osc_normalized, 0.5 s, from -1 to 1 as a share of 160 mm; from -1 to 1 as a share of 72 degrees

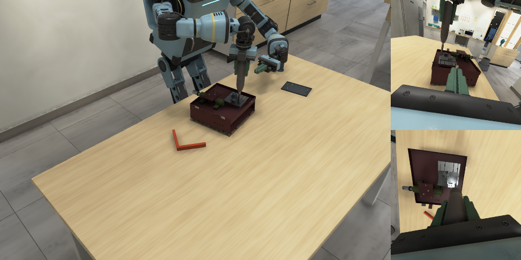R 531 -232 1034, 1 0 -100, 87 49 0, 36. L 461 1 924, -2 -100 -9, -100 2 1, 2. Base. Camera 1332 -1324 1768, -55 55 -62, 71 70 0

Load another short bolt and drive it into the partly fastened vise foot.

[-0.004, 0.001, -0.007, 0.000, 0.000, 0.000, 1.00, 0.000, 0.000, 0.000, 0.000, 0.000, 0.000, 1.00, 0.000, 0.000, 0.000]
